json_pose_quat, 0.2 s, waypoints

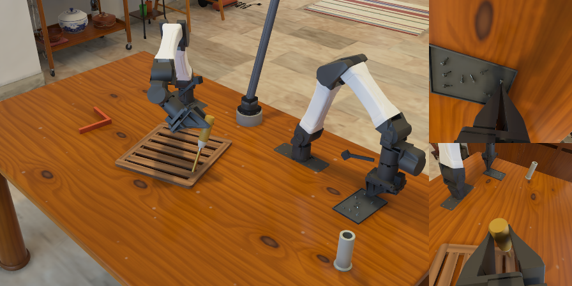R 340 136 183, -22 79 -58, 84 45 29, 31. L 92 587 15, 0 -1 -100, -100 -5 0, 1. Camera 1321 1198 1026, -58 -61 -54, -72 69 -2
{"right": {"position": [0.340, 0.136, 0.183], "rotation": [0.309, -0.400, -0.793, -0.340], "gripper": 0.031}, "left": {"position": [0.092, 0.587, 0.015], "rotation": [0.002, 0.726, -0.688, 0.002], "gripper": 0.001}}

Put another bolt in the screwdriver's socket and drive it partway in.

{"right": {"position": [0.355, 0.133, 0.188], "rotation": [0.344, -0.411, -0.777, -0.330], "gripper": 0.021}, "left": {"gripper": 0.000}}
